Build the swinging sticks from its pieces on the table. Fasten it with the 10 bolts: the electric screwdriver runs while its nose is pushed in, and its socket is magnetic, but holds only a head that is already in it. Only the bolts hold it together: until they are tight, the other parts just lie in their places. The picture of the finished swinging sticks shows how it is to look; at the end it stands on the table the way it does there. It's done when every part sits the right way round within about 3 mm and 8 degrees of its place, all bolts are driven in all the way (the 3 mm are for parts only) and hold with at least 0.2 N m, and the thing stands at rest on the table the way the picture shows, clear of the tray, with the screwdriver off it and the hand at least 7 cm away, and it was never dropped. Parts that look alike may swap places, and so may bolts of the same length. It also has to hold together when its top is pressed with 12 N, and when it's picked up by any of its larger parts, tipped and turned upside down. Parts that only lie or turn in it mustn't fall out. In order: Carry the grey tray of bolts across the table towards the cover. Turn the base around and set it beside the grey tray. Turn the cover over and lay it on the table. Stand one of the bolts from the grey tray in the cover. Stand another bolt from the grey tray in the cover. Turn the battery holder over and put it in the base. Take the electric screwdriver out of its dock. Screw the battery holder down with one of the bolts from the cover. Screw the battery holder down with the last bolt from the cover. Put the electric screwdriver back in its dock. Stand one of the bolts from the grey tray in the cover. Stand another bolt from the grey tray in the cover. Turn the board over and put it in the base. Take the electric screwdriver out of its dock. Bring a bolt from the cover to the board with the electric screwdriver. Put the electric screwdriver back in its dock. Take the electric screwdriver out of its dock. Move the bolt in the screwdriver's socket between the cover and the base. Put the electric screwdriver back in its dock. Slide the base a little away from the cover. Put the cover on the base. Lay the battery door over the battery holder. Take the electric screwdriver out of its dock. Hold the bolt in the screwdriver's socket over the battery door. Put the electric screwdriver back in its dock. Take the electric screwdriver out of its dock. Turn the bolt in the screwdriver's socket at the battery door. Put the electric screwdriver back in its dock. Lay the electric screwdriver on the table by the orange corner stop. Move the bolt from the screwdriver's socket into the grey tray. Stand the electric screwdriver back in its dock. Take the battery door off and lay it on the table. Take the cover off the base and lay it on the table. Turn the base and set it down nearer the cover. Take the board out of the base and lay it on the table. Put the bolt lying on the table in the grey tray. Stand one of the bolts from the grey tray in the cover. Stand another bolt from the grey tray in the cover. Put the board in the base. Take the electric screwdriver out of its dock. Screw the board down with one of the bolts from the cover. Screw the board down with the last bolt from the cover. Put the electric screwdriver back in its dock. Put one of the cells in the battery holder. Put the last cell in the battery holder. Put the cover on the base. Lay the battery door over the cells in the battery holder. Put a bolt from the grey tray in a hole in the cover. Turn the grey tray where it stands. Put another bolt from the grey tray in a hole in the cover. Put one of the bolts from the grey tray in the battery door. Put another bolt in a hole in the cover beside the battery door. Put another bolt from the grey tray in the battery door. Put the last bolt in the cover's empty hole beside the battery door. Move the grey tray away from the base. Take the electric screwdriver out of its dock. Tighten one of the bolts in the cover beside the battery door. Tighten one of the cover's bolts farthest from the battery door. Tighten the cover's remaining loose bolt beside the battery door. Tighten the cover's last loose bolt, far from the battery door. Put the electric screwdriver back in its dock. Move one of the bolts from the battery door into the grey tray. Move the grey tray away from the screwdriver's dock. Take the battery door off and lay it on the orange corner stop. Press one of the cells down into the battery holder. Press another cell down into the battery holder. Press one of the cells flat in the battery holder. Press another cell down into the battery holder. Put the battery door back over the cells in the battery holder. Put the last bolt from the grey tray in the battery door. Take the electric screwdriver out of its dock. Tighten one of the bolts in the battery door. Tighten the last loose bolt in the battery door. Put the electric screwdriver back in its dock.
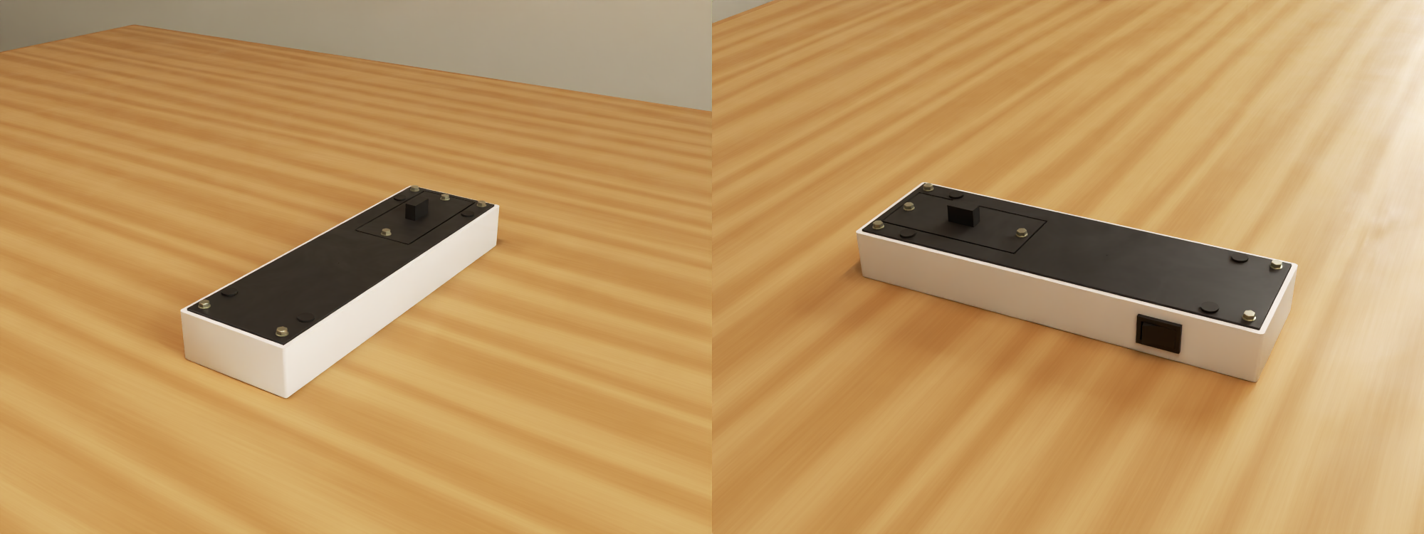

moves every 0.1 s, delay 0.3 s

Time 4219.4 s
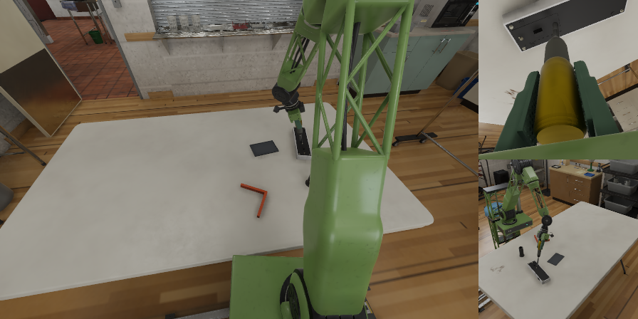C548 R576641437549586515505480598034e547492360 E502548

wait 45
R501500500
R503503501
R505505502
R504503502
R502501501
R501500500
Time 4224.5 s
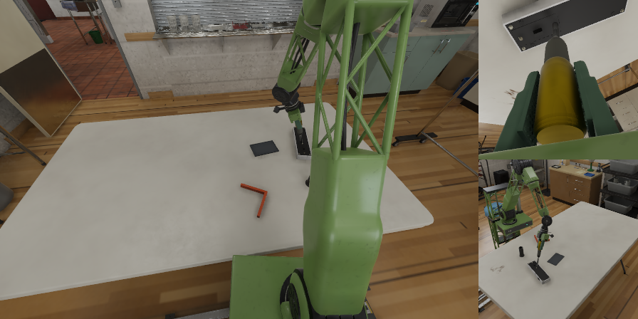C548 R577642437549586515505480598034e547492361 E502548

hold
hold
hold
hold
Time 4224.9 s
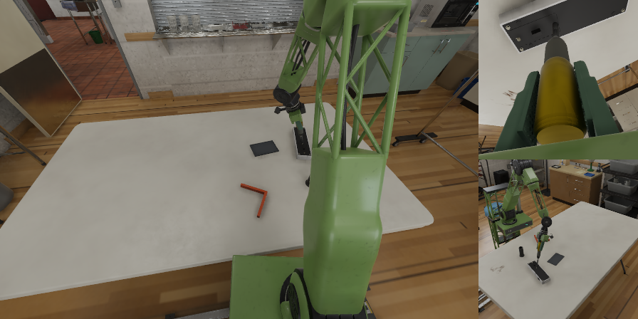C548 R578643438549586515505480598034e548493362 E502548

hold
hold
hold
hold
hold
R501499499
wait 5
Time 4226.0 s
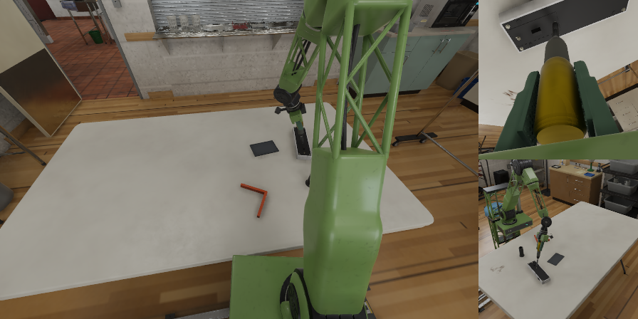C548 R579643438549586515505480598034e548493362 E502548

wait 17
R500499501
hold
hold
hold
hold
hold
hold
hold
hold
hold
R500500500
R500501500
R500502500
R501502500
R501502500
